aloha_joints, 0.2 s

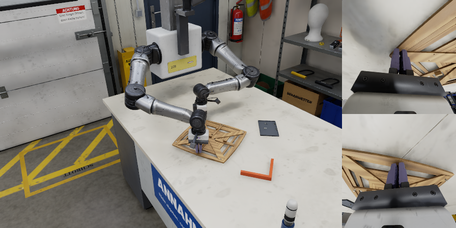R joints 77 37 -94 81 -99 77 -96, 592 -226 30, 0 0 -100, -62 -78 0, 5. L joints 67 12 -94 111 65 -90 163, 354 -45 25, 0 0 -100, 89 -45 0, 5. Torso joints 261. Base. Camera 1524 -852 896, -77 40 -51, 49 87 -6
[1.165, 0.206, -1.641, 1.939, 1.143, -1.572, 2.847, 0.05, 1.338, 0.638, -1.640, 1.415, -1.724, 1.339, -1.667, 0.05, 0.261, 0.000, 0.000, 0.000]

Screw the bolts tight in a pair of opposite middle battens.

[1.184, 0.204, -1.701, 1.923, 1.140, -1.512, 2.561, 0.00, 1.320, 0.644, -1.615, 1.425, -1.746, 1.349, -1.169, 0.07, 0.260, 0.000, 0.000, 0.000]
